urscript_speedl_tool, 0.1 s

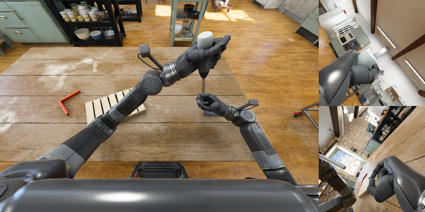R 173 409 272, -96 -14 -23, -23 3 97, 0, tips 18 41 105, 19 53 107, 7 45 63, -10 43 56, -22 42 51. L 172 145 246, 80 -35 -49, -43 24 -87, 0, tips 36 -63 103, 20 -35 71, 5 -34 71, -9 -30 67, -21 -28 66. Base. Head 0 53. Camera 1323, 0 85 53, 100 0 0

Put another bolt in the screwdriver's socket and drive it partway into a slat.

speedl(in_tool([0.031, -0.009, 0.018, 0.10, 0.12, -0.06]), a=5) # right
rq_move(254) # right
set_thumb([0.000, 0.000, 0.000]) # right
set_index([0.000, 0.000, 0.000]) # right
set_middle([0.000, 0.000, 0.000]) # right
set_ring([0.000, 0.000, 0.000]) # right
set_little([0.000, 0.000, 0.000]) # right
speedl(in_tool([0.000, 0.000, 0.000, 0.00, 0.00, 0.00]), a=5) # left
rq_move(255) # left
set_thumb([0.000, 0.000, 0.000]) # left
set_index([0.000, 0.000, 0.000]) # left
set_middle([0.000, 0.000, 0.000]) # left
set_ring([0.000, 0.000, 0.000]) # left
set_little([0.000, 0.000, 0.000]) # left
set_base([0.000, 0.000, 0.00])
set_head([0.00, 0.00])
